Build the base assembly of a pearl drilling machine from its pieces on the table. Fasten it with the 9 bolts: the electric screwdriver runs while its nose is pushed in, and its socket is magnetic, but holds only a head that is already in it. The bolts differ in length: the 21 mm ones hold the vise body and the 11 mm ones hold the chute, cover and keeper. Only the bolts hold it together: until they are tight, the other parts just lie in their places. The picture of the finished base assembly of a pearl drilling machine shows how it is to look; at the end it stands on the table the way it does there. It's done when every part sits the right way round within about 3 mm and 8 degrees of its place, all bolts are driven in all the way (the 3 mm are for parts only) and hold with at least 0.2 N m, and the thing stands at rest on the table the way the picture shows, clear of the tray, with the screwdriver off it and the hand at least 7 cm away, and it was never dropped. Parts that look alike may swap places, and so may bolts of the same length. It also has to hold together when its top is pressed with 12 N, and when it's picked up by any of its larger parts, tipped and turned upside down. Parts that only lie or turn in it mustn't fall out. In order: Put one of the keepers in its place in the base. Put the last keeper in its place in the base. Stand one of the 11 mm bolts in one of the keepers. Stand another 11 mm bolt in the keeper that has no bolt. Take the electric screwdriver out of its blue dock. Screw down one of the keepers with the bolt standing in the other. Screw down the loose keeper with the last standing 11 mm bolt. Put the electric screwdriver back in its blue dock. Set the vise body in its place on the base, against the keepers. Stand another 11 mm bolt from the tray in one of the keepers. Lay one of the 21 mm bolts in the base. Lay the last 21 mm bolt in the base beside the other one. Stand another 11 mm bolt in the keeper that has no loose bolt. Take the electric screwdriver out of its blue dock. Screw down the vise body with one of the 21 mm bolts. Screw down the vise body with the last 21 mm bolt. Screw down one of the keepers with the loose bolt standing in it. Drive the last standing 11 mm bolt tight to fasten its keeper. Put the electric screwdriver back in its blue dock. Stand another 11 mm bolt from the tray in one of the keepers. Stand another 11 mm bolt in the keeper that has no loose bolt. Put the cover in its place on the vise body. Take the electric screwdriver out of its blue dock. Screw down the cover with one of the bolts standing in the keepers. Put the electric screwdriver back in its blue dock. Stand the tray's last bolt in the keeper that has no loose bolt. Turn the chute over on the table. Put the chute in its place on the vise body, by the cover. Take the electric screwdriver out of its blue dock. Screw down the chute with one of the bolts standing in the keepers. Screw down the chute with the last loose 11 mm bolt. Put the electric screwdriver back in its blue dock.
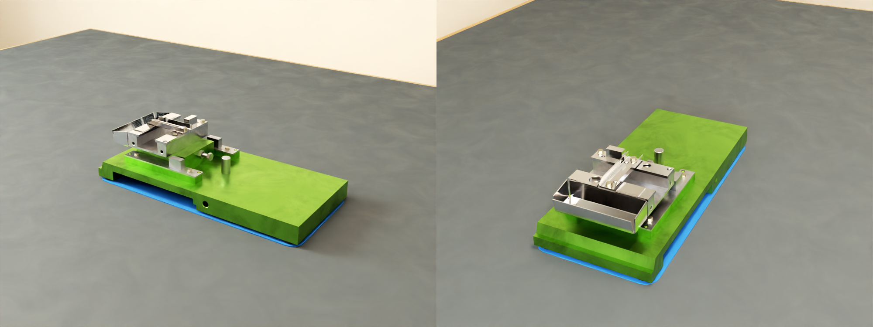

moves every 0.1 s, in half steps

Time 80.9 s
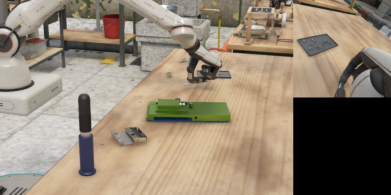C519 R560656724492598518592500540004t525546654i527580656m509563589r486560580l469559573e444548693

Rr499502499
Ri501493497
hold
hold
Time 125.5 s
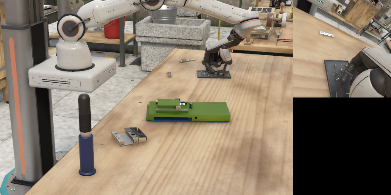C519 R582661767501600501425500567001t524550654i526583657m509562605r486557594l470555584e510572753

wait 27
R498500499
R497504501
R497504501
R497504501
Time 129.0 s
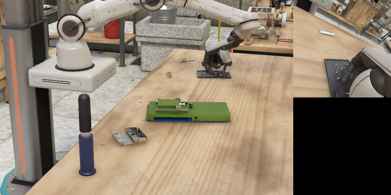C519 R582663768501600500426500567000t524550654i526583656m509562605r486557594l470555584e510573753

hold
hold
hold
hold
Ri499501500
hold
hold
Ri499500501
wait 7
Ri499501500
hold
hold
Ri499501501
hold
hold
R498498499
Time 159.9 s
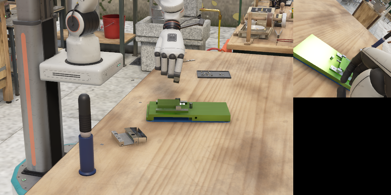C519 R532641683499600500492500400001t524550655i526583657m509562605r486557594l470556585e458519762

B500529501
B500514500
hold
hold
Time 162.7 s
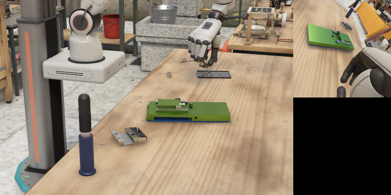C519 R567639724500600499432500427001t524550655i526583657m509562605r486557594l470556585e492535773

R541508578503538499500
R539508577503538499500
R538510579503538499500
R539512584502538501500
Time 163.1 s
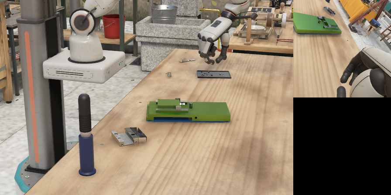C519 R576641741500600499414500450001t524550655i526583657m509562605r486557594l470556585e504547777

R534514588503536499500
R531520597503536499500
R524526593503530499500
R520532587503522499500
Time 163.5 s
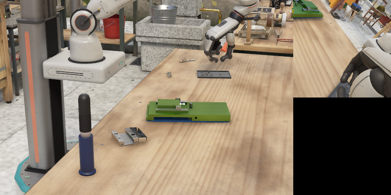C519 R583645761500600499404499474001t524550655i526583657m509562605r486557594l470556585e513559782

R515534567503512499500
R510534543
R505524519
R500510504503500497500
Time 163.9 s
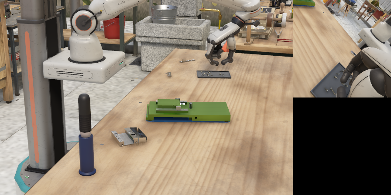C519 R586652772499600499402499479001t524550655i526583657m509562605r486557594l470556585e517566786

hold
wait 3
R498498499
hold
hold
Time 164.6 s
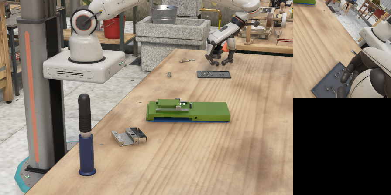C519 R586652772500600500402500479001t524550655i526583657m509562605r486557594l470556585e517565785

hold
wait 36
R502508490
R509522478
R511530474502498501500
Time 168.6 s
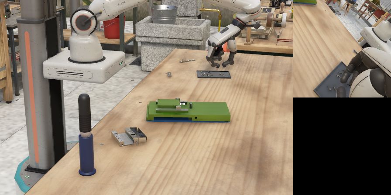C519 R587655769500600500402500479001t524550655i526583657m509562605r486557594l470556585e518568784

R509530480500496500500
R504526486
R501522492
R500512496501500498500
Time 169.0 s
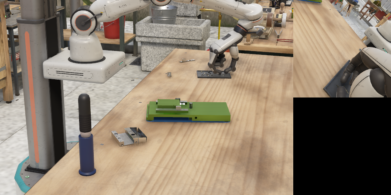C519 R589661766500600500403500477001t524550655i526583657m509562605r486557594l470556585e520573783

hold
hold
hold
hold
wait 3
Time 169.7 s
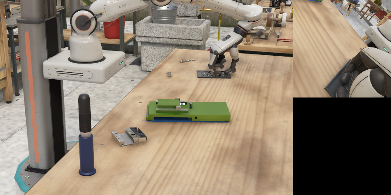C519 R589662766500600501403500477001t524550655i526583657m509562605r486557594l470556585e520573783

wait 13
R497500497
R496502494
R496504494
R498502495
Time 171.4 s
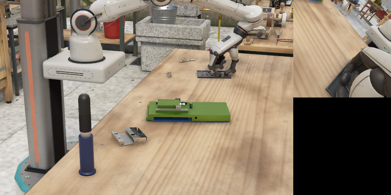C519 R589663765500600501403500477001t524550655i526583657m509562605r486557594l470556585e520573782

R499502497
R499502497
R498498499
Ri499500500
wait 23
Rt500503500i500497500
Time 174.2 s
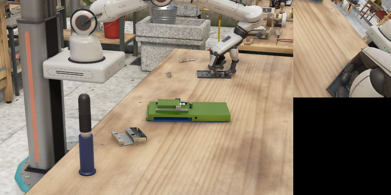C519 R589663765500600501403500477001t524550655i525583657m509562605r486557594l470556585e520573782

Rt500505500i500495500
Rt500505500
Rt500504500i500495500
Rt500504500i500495500
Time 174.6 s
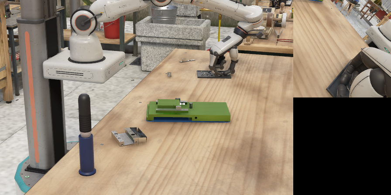C519 R589663765500600501403500477000t524556655i526577657m509562605r486557594l470556585e520573782

Rt500504500
Rt500500499i500499499
Rt501503498i501496498m500500498r500500498l500500498
Rt501506497i501493497m500499495r500500496l501500496
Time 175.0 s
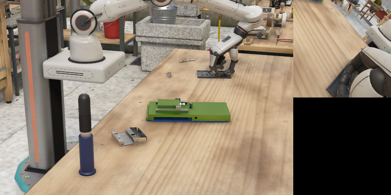C519 R589663765500600501403500477000t524558654i527575656m509562604r486557592l470556584e520573782

Rr500500496
Rm500500495r500500496l501501496
Rm500500495r500500496l501501496
Rr500501496
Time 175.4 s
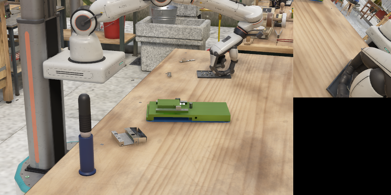C519 R589663765500600501403500477000t524558655i527574657m509561597r486557587l471557578e520573782

Rm500500496r500501496l500501497
Rm500500496r500501496l500500497
Rm500500496r500501496l500501497
Rm500501496r500501496l500501497
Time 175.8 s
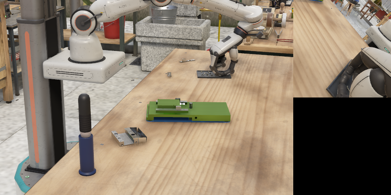C519 R589663765500600501403500477000t524558655i527574657m510561592r486558582l470558574e520573782

R497490497
R499478497m500502498r499502498l499501498
R498472499m500502498
R496474500r499502499
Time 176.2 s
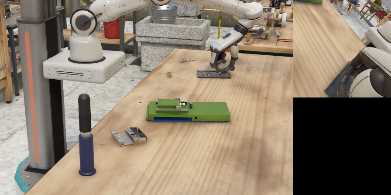C519 R589659765500600501403501477000t524558655i527574657m510564589r486560580l469559572e519572782

R494484498
hold
hold
R498498499
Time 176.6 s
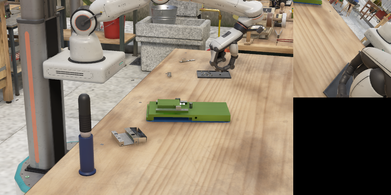C519 R589657765500600501403500477000t524558655i527574657m510564589r485561579l468559572e519571782

hold
hold
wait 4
R497482486500498500500t501506497
R497458466
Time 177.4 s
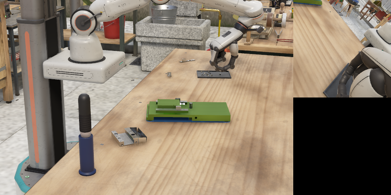C519 R589656764500600501403500477000t524558655i527574657m510564589r485561579l468559572e519571782

R496448442500492500500
R492454421500484500500
R489464407500480500500
R489470402500476500500
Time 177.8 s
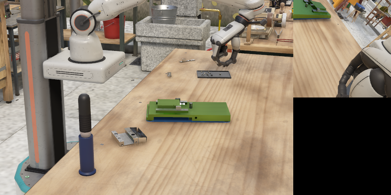C519 R588646748500600501406501467000t524558655i527574657m510564589r485561579l468559572e516565776

R487476401499474502500
R483476402497472501500
R477482401498472499500
R472486401498472499500
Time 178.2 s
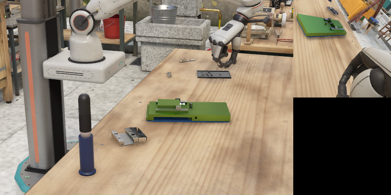C519 R584642727500600502414501448000t524558655i527574657m510564589r485561579l468559572e511558770

R469490403498470499500
R467490404496470498500
R461492408496472498500
R455492412498472499500
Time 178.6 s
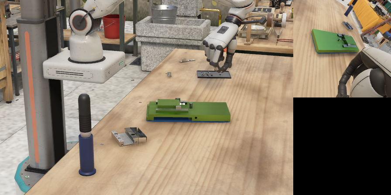C519 R577640706500600502428501431000t524558655i527574657m510564589r485561579l468559572e503548764

R452494417498472499500
R452492417496472498500
R451492416498472499500
R449492420498472499500
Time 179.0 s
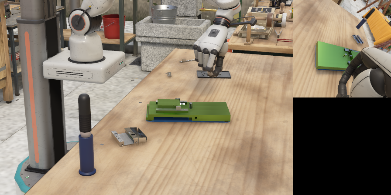C519 R567639687499600502445501417000t524558655i527574657m510564589r485561579l468559572e493540759

R445494425498472499500
R440494425498472499500
R437494423496474498500
R435496423496474498500
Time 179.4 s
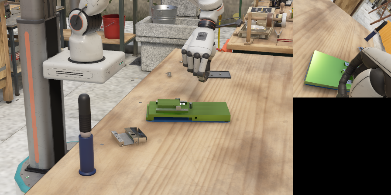C519 R555638670499600502464501407000t524558655i527574657m510564589r485561579l468559572e482533756

R432500424498476499500
R429502427498476499500
R424502429498478499500
R423502435498480499500
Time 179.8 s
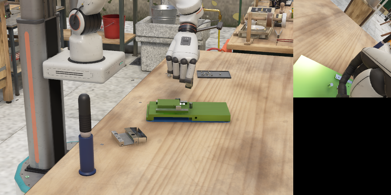C519 R539639654499600502481501402000t524558655i527574656m510564589r485561579l468559572e472530752

R427506441498482499500
R429508446498488499500
R442510458496494498500
R458510471
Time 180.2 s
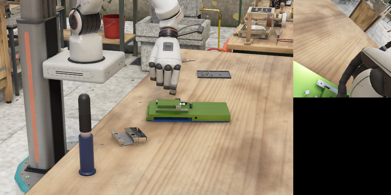C519 R525641642499600501492501400000t524558655i527574656m510564589r485561579l468559572e466528748

R476508485498500499500
hold
hold
R499498502
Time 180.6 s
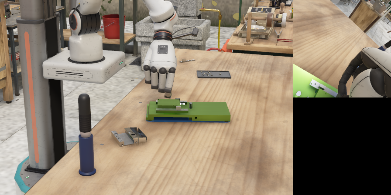C519 R522642640499600500492500400000t524558655i527574656m510564589r485561579l468559572e465528747

hold
hold
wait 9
Ri501496498
hold
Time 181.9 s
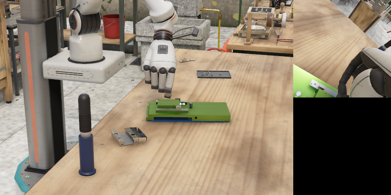C519 R522642640499600500492500400000t524558655i527574657m510564589r485561579l468559572e465528747

hold
R505498504
R520500509
R536504513
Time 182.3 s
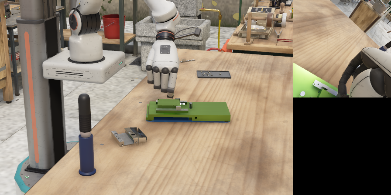C519 R525642641499600500492500400000t525558655i527574657m510564589r485561579l468559572e466529747

R540512513
R536518513
R524524510
R515524506
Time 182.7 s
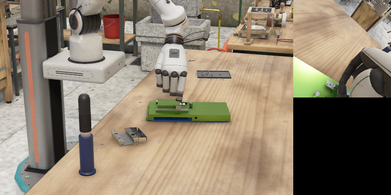C519 R532647643499600500492500400000t525558655i527574657m510564589r485561579l468559572e470531746

R509522504
R503514503
R499506502
hold
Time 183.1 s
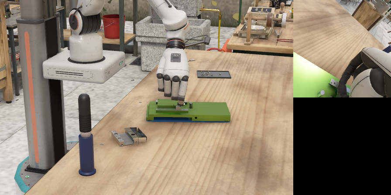C519 R533650644499600500492500400000t525558655i527574657m510564589r485561579l468559572e472533745

hold
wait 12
R500500500
R501502498
R500502500
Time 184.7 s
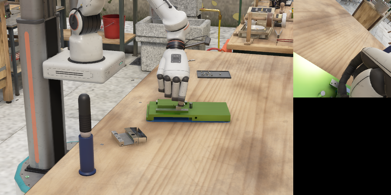C519 R533651643499600500492500400000t525558655i527574657m510564589r485561579l468559572e472533744

R499502502
R499504502
R500504500
R498502499
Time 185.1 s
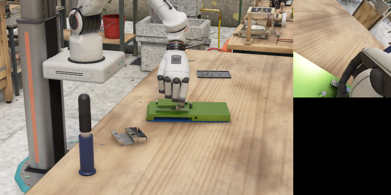C519 R534652643499600500492500400000t525559654i527573656m510564589r485561579l469559572e473534744

R497498501i501496498
Rt500503499i500497499m499499502r500500501l501500501
Rm499499504r500499503l501499503
Rt500503498m500499505r500498504
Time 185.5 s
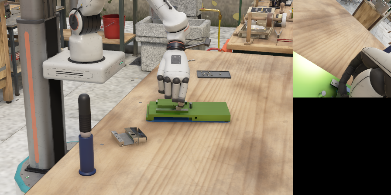C519 R533652643499600500492500400000t524558655i527573656m509563591r485560581l470558574e473534744

Rl501499503
Rr500499502
Rm500500502
hold
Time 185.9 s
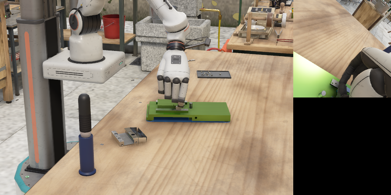C519 R533652643499600500492500400000t524558655i527573656m509563594r485559584l470558576e473534744

Rr500500501
hold
hold
hold
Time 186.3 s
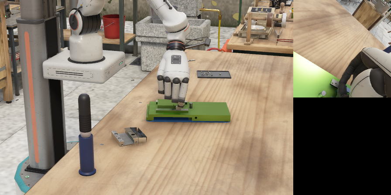C519 R533652643499600500492500400000t524558655i527573656m509563595r485559585l470558576e473534744

hold
hold
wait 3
R497498501i500498499
Rt500501499i500499499
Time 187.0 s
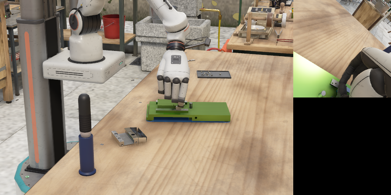C519 R533652643499600500492500400000t524558655i527573656m509563595r485559585l470558576e473534744

Rt500499500i500501500
hold
Rt500498500i500502500
Rt500497500i499503500
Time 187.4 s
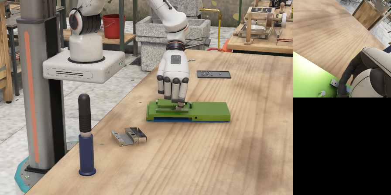C519 R533652643499600500492500400000t524557655i527575656m509563595r485559585l470558576e473534744

Rt500497500i499504500
hold
hold
R498498499
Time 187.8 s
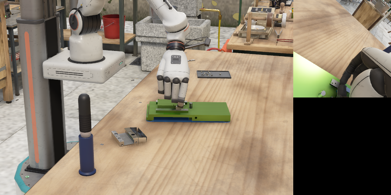C519 R533652643499600500492500400000t524554655i526577656m509563595r485559585l470558576e473534744

Ri500501501
R498498499
hold
R498498504
R499498508
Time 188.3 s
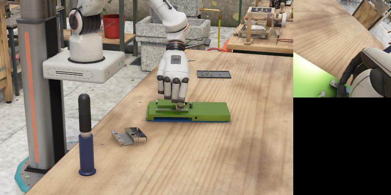C519 R533651643499600500492500400000t524554655i526578656m509563595r485559585l470558576e472534744

R499498508i499501500
R500498506t500499500i499503500m500500501r500500501l500499501
Rt500496500i499506500m500499505r500500503l500498503
Ri499506500m500499507r500501504l500497504
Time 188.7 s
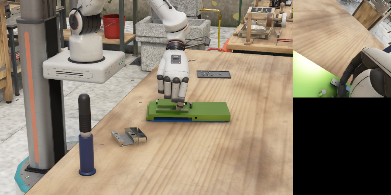C519 R533651644499600500492500400000t524553655i526581656m509562597r485559586l470557578e472533744

Rm499499507r500498507l500499506
Ri499502500m499500505l500500505
hold
Rr500500501
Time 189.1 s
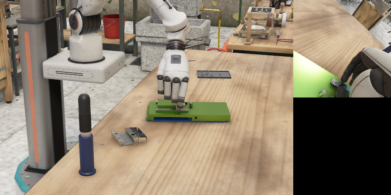C519 R533651644499600500492500400002t524550655i525585656m509561605r485557593l470555584e472533744

Ri500499500l500500501
Ri500498500
Rr500500501
Ri500498500m500500501
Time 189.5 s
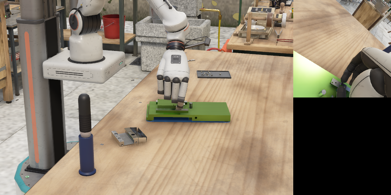C519 R533651644499600500492500400002t524550655i525585656m508562605r486557593l470555585e472533744

Ri500498500
Ri500498500
R495490502i500498500
R487472499
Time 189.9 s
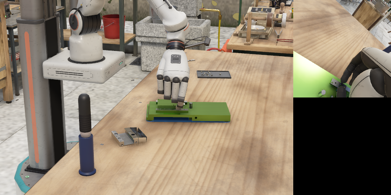C519 R533651644499600500492500400001t524550655i525583657m509562606r486557594l470555585e472533745

R477458497
R468458498
R465468496i500501500
R466476492
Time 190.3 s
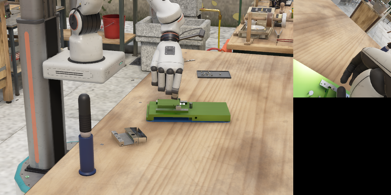C519 R527643643499600500492500400001t524550655i525583657m509562606r486557594l470555585e467529747

R473484491
R488492497
hold
R499498502
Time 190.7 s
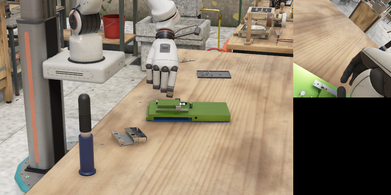C519 R524641642499600500492500400001t524550654i525583657m509562606r486557594l470555585e465528748

hold
hold
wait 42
B500491500
B500477500
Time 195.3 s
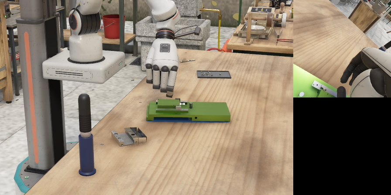C519 R523641640499600500492500400001t524550655i526583657m509562606r486557594l470555585e465528747

B500464500
B500463499
B500472499
hold
